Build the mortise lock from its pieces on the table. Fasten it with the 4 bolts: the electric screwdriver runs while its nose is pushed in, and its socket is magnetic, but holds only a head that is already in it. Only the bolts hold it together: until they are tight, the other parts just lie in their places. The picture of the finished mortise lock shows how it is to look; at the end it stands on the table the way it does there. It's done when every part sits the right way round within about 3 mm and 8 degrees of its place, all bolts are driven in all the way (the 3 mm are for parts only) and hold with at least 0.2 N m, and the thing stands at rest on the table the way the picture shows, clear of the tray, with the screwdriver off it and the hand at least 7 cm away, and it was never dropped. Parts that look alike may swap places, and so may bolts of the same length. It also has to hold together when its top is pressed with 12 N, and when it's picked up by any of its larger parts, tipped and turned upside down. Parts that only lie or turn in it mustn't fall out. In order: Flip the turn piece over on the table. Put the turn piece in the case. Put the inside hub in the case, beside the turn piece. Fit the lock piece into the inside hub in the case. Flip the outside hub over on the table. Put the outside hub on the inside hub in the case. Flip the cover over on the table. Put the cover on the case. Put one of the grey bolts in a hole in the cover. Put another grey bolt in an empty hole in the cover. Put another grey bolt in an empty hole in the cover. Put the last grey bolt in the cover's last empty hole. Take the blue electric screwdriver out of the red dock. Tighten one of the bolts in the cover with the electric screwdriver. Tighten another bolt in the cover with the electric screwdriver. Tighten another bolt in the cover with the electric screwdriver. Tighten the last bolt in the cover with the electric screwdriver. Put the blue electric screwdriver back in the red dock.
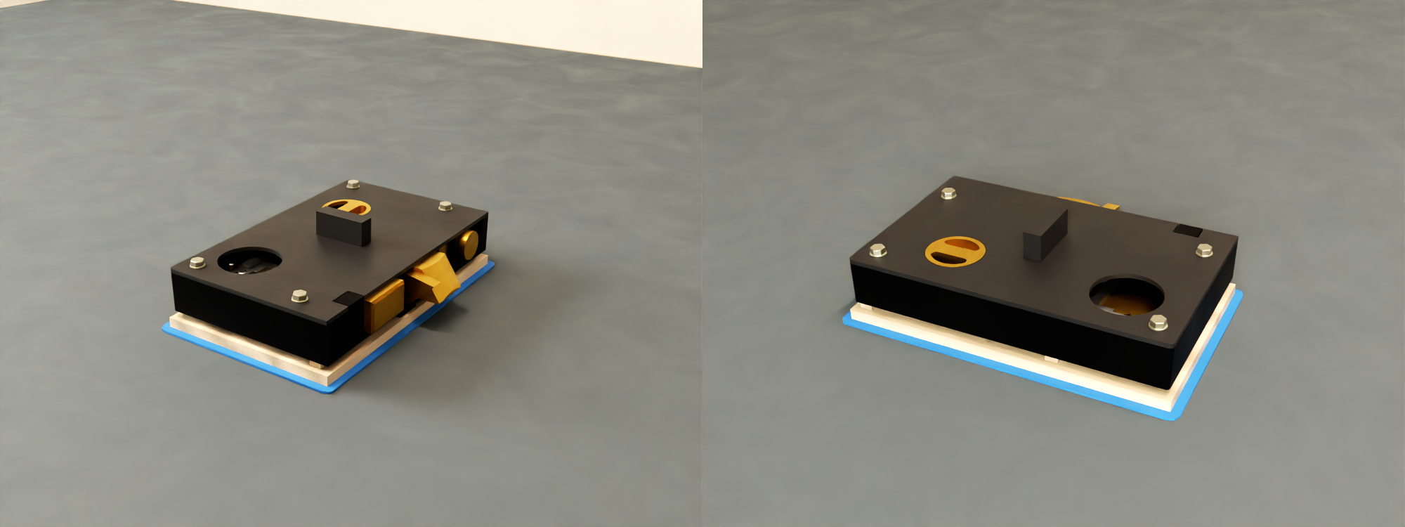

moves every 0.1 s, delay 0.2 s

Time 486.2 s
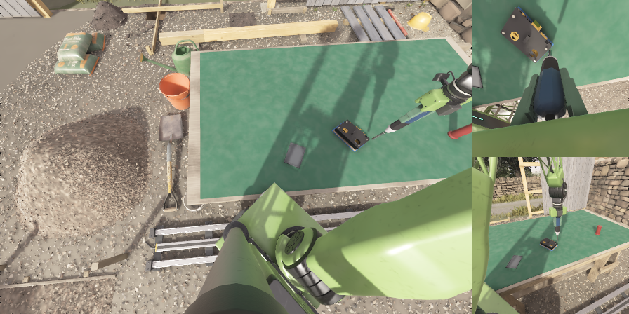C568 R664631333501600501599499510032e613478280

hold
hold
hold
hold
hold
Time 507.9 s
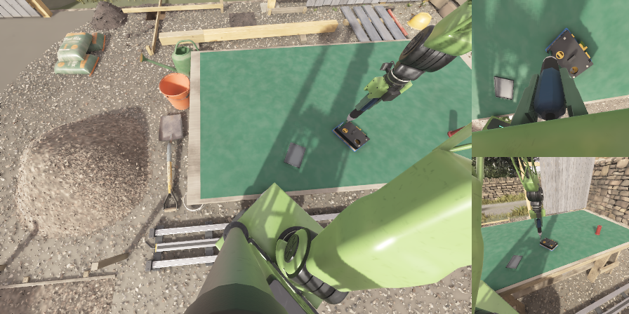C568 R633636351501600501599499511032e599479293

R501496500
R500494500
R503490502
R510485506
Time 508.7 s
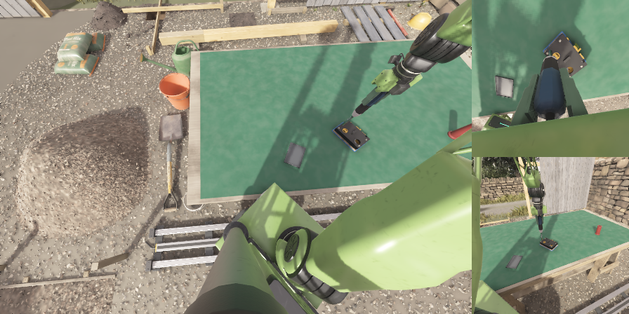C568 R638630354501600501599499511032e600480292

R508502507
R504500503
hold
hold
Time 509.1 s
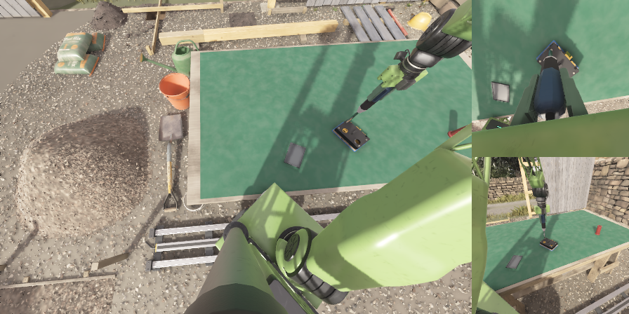C568 R644632359501600501599499510032e603482294

hold
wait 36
R500500500
R501503501
R501504501
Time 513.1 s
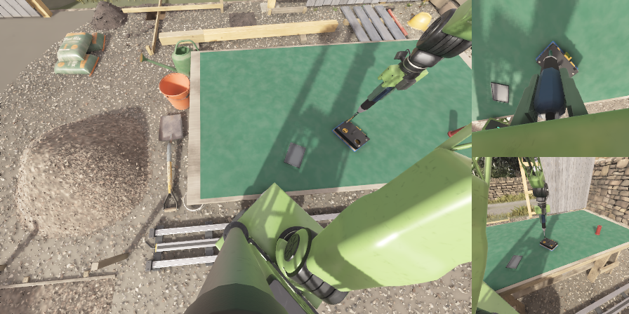C568 R644632359501600501599499510032e603482295

R500504500
R500504499
R500504500
R500504500
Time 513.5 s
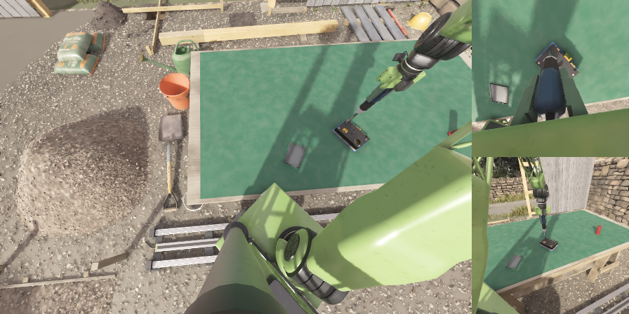C568 R644634359501600501599499510032e604483296

hold
R500503500
hold
R500503500
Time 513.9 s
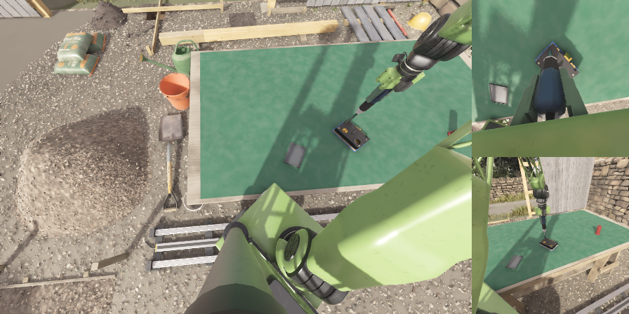C568 R644634359501600501599499511032e604483296

R500503500
hold
R500503500
R500504500
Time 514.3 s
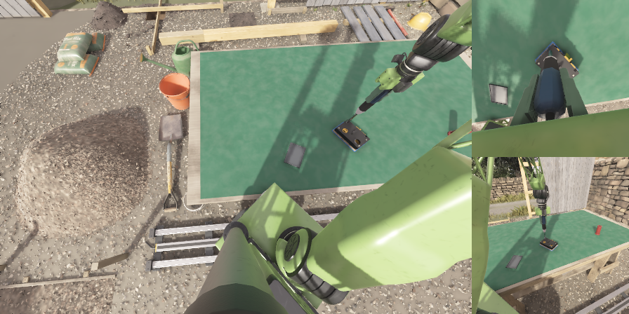C568 R644635359501600501599499511032e604483296

hold
hold
R500503500
R500504500
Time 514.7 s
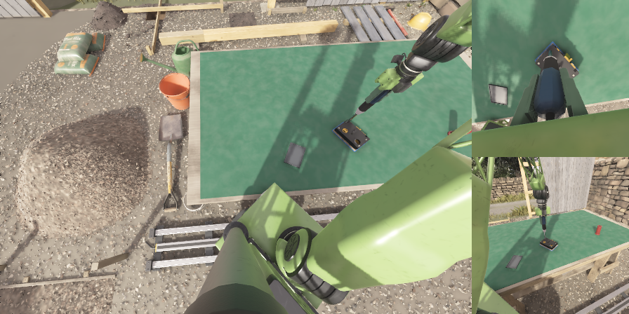C568 R644635359501600501599499511032e605483297

R500504500
R500504500
hold
R500504501
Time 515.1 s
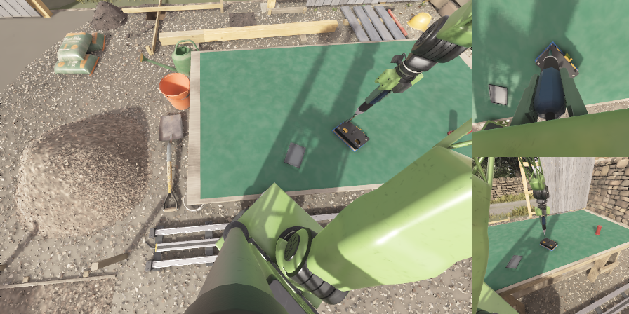C568 R644635359501600502599499510032e605483297

hold
R500504500
R500505500
hold
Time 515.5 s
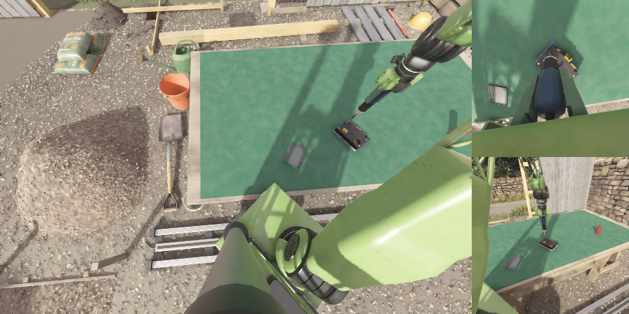C568 R644635359501600501599499511032e605483297

hold
hold
hold
hold
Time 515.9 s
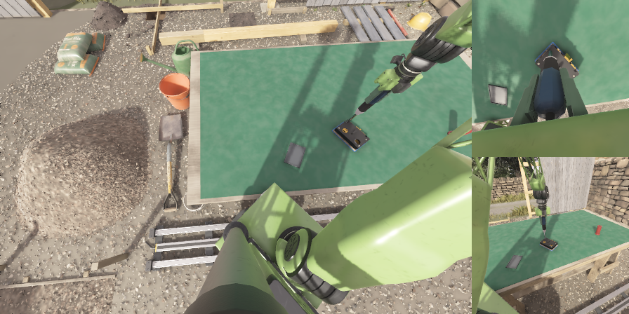C568 R644636359501600501599499511032e605483297

hold
R500505500
hold
hold
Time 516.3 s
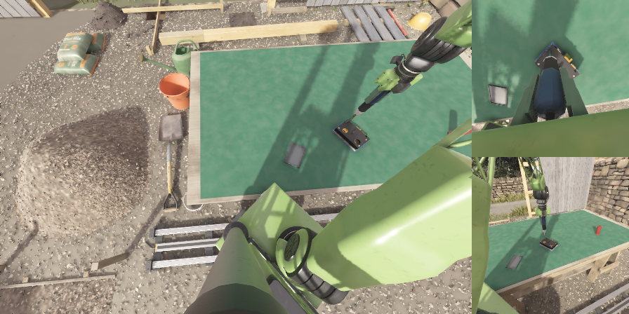C568 R644636359501600501599499510032e605484297

hold
hold
hold
hold
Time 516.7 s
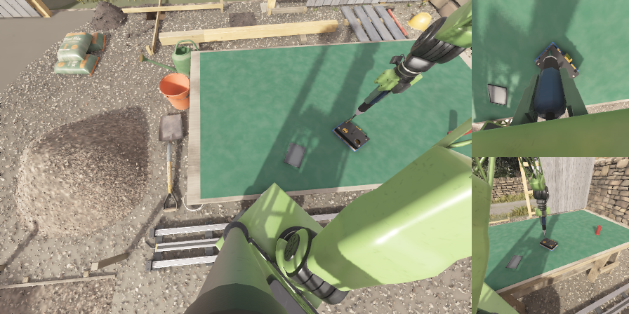C568 R644636359501600501599499511032e605484297

R500503500
R500501500
R500497500
R500495500
R500494498
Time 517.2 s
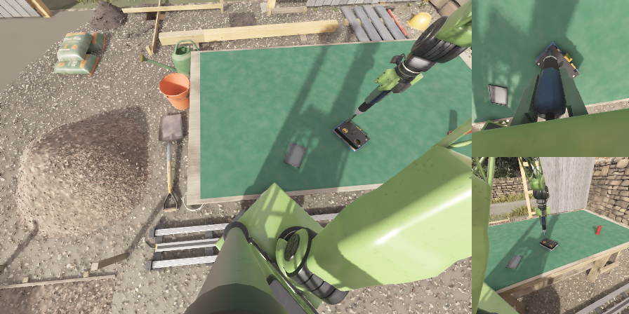C568 R644635359501600501599499511032e604483296

R502488490
R503486480
R505491471501500500500
R506497464
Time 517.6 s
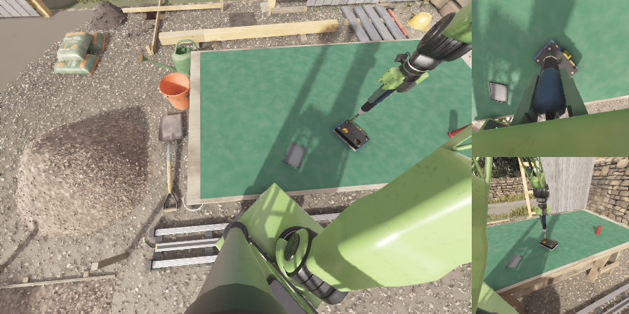C568 R645631354501600502599499510032e604480292

R507498461
R506499461
R507501463
R507502466
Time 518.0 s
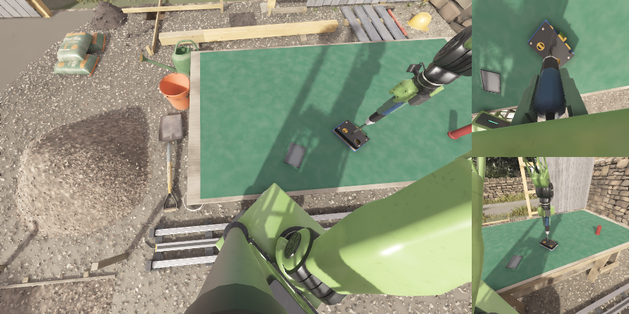C568 R648631338501600502599499511032e604476282

R504502474
R502501482
R501500491
hold
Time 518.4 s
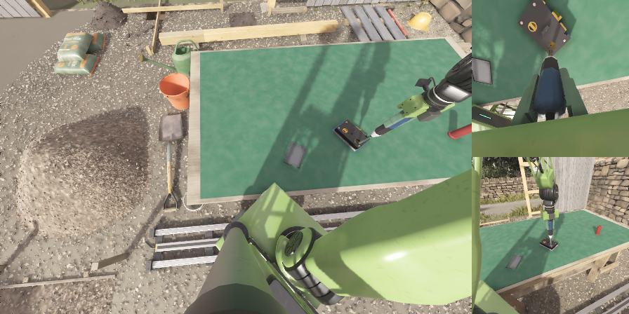C568 R650632325501600502599499511032e606474276

hold
hold
hold
hold
hold
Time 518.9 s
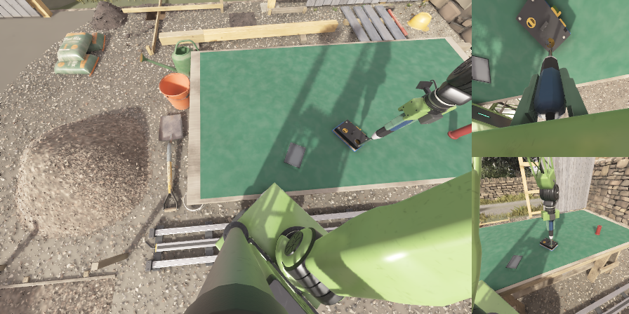C568 R650632325501600502599499510032e606474276

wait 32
R500501500
R501503500
R501504500
R500504500
R500504500
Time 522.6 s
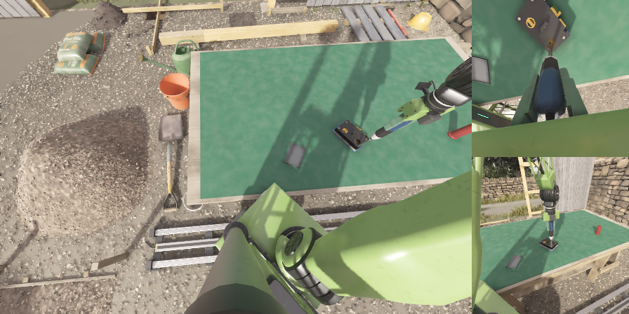C568 R651633325501600502599499510032e607475276

R500505500
hold
hold
R500502500
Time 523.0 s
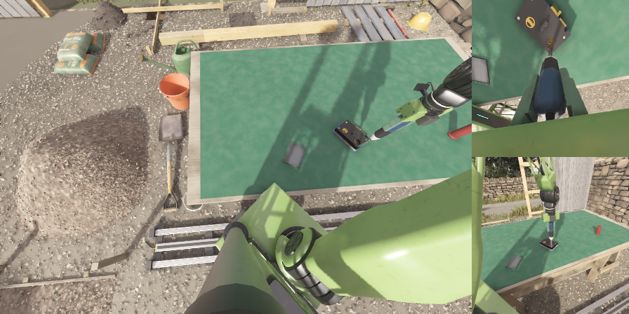C568 R651634325501600502599499510032e607475277

R500503500
R500504500
hold
R500503500
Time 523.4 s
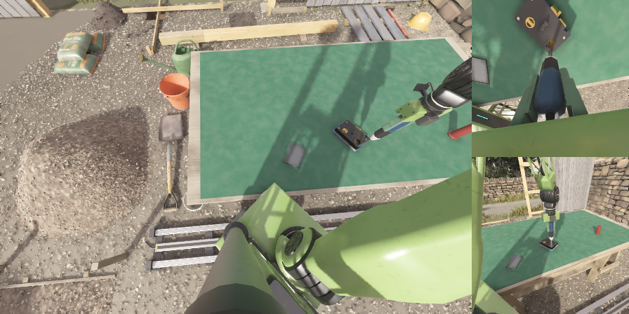C568 R651635325501600502599499510032e608475277

R500503500
R500504500
hold
hold
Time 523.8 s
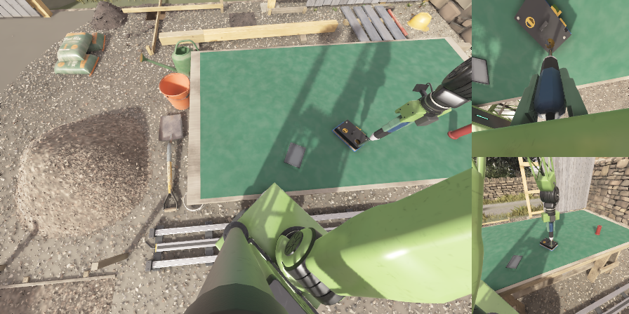C568 R651635325501600502599499510032e608476278

R500504500
hold
hold
hold
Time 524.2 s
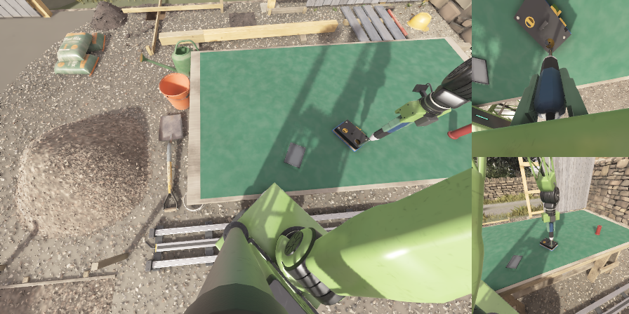C568 R651635325501600502599499510032e608476278

hold
hold
hold
R500504501
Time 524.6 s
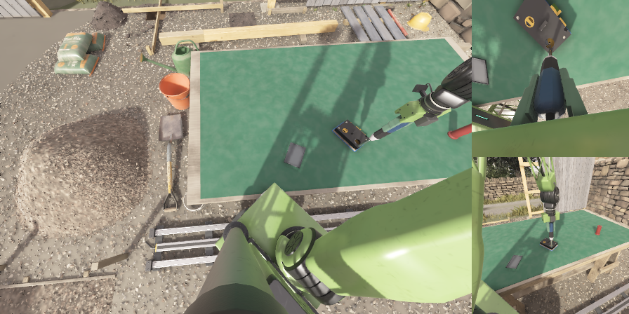C568 R651635325501600502599499511032e608476278

hold
hold
hold
R500504500
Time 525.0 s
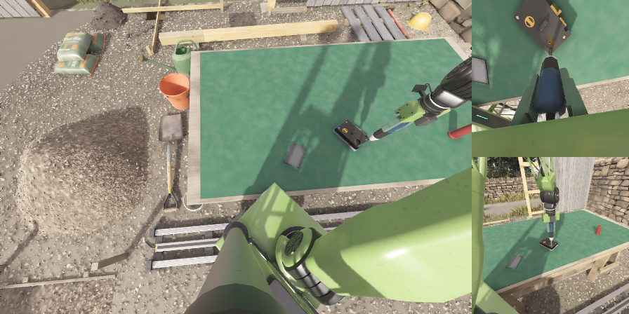C568 R651636325501600501599499510031e608476278

hold
R500504500
hold
hold
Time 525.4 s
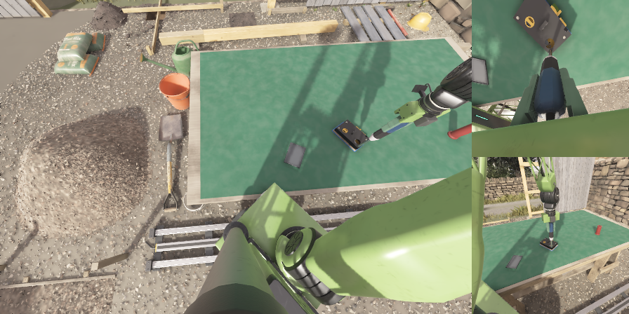C568 R651636325501600502599499511032e608476278

hold
R500504501
R500504500
hold
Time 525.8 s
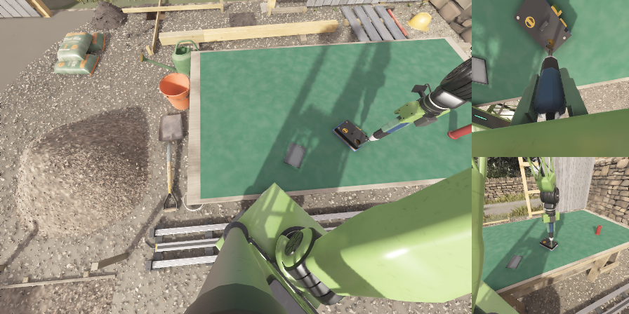C568 R651636325501600502599499511032e608476278

hold
hold
hold
hold
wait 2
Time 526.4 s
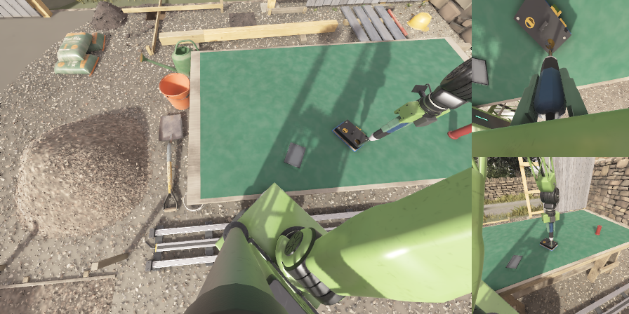C568 R651636325501600502599499510032e608476278

hold
hold
hold
hold
